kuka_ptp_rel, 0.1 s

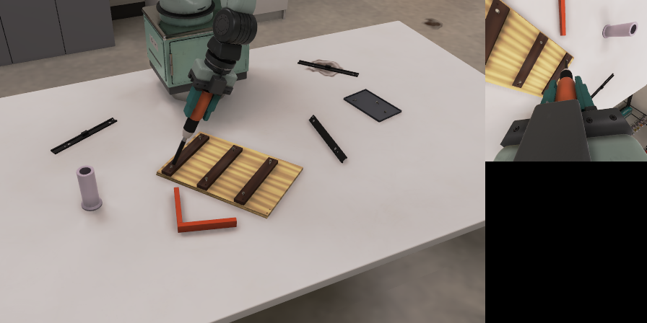R joints -20 37 -28 125 -17 25 18, 374 -143 172, -6 -39 -92, -9 -91 40, 35. Camera 1382 -508 884, -70 34 -63, 42 91 2

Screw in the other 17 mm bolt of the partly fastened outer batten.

PTP_REL {A1 0.69, A2 -1.03, A3 0.54, A4 0.47, A5 0.23, A6 0.09, A7 -0.66}
GRIP(0.0)
